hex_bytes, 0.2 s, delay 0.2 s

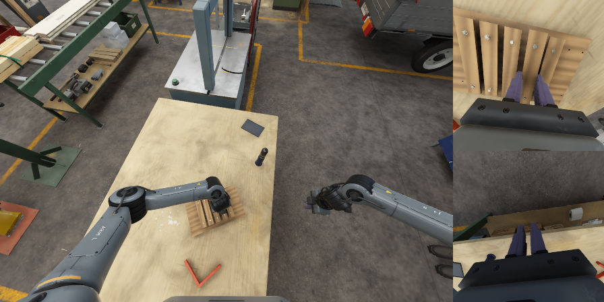R 390 759 84, -1 100 0, -16 0 -99, 14. L -28 873 90, 0 100 3, 94 -1 34, 28. Base. Head 0 64. Camera 928, 0 90 44, 100 0 0

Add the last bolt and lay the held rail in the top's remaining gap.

800800800800800800D988017F682E7A87F0800FFF800800800800800
